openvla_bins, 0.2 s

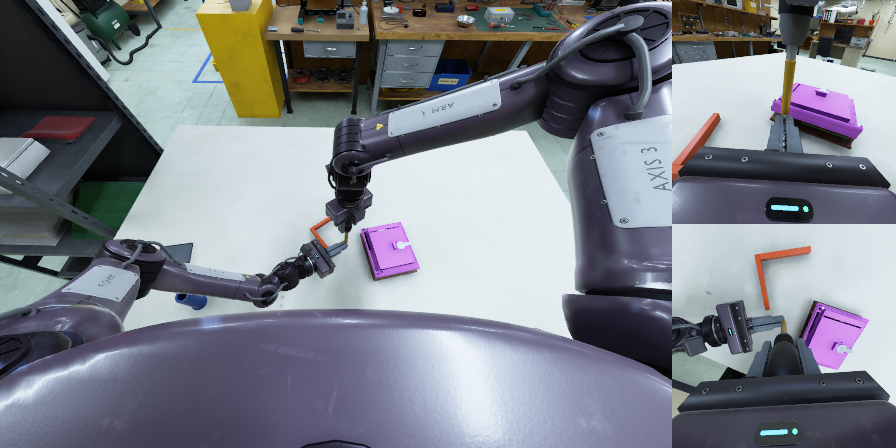R 33 2 631, 1 51 86, 82 -49 28, 34. L 23 71 741, 80 -38 46, 57 71 -41, 2. Base. Head 0 60. Camera 757, 0 -50 -87

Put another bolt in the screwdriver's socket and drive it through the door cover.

128 128 129 128 128 128 0 128 127 128 129 129 128 0 128 128 128 128 128
